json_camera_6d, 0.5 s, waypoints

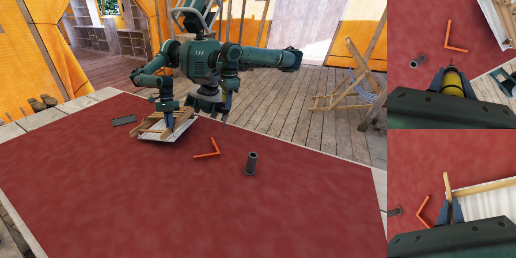R -116 -13 841, 8 98 17, -84 -3 54, 8. L 139 -105 740, 2 82 57, -17 -56 81, 34. Base. Camera 598, -2 -82 -57
{"right": {"position": [-0.116, -0.013, 0.841], "rotation": [-0.537, 0.189, -0.822, -0.840, -0.027, 0.542], "gripper": 0.008}, "left": {"position": [0.139, -0.105, 0.740], "rotation": [-0.984, 0.119, -0.130, -0.175, -0.561, 0.809], "gripper": 0.034}, "base": [0.000, 0.000, 0.000]}

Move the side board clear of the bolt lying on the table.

{"right": {"position": [-0.209, -0.118, 0.829], "rotation": [-0.678, 0.228, -0.699, -0.570, 0.437, 0.695], "gripper": 0.000}, "left": {"position": [0.139, -0.106, 0.740], "rotation": [-0.984, 0.119, -0.130, -0.175, -0.560, 0.810], "gripper": 0.000}, "base": [0.000, 0.000, 0.000]}
